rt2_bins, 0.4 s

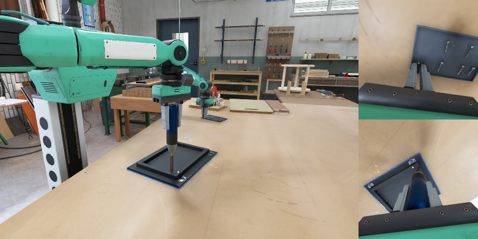R 613 -133 196, -1 0 -100, -42 -91 0, 34. L 447 636 16, 0 0 -100, 96 -27 0, 7. Base. Camera 913 -687 391, -43 86 -28, 90 44 0

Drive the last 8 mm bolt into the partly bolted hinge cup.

0 127 128 121 128 128 128 255 128 128 125 128 128 128 235 128 128 128
